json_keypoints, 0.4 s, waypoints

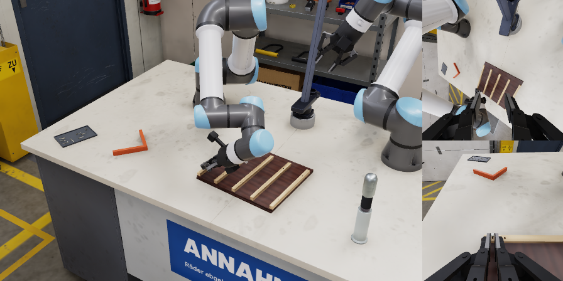R 520 -131 59, -7 -78 -62, -100 9 0, 6. L 209 143 386, 13 -48 -87, -23 84 -50, 42. Camera 1658 630 1026, -71 -46 -54, -54 84 -2
{"right": {"points": [529.1, -38.0, 134.2, 533.4, -132.6, 59.3, 507.4, -130.2, 59.3]}, "left": {"points": [193.9, 200.9, 490.2, 202.1, 168.8, 370.8, 216.2, 116.9, 401.8]}}

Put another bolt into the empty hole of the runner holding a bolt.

{"right": {"points": [523.5, -38.3, 134.2, 525.0, -132.7, 59.3, 504.7, -130.8, 59.3]}}
